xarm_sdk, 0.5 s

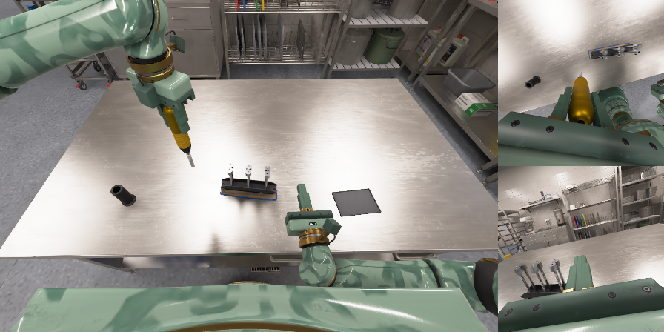R 379 -146 945, 100 5 0, 5 -100 0, 0. L 447 161 1124, 0 0 -100, -50 -87 0, 33. Base. Head 0 55. Camera 117 0 1430, 57 0 -82, 0 -100 0
right.set_servo_cartesian([379.0, -146.3, 945.4, 24.4, -89.8, 158.6])
right.set_gripper_position(0)
left.set_servo_cartesian([446.7, 161.3, 1123.8, 180.0, 0.2, -29.9])
left.set_gripper_position(258)
base.move(0.0, 0.0, 0.0)
head.move(0.0, 54.9)

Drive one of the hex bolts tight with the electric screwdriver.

right.set_servo_cartesian([378.7, -146.2, 945.5, 24.8, -89.8, 158.2])
left.set_servo_cartesian([453.0, 42.5, 1126.1, 179.8, -0.2, -29.9])
left.set_gripper_position(185)
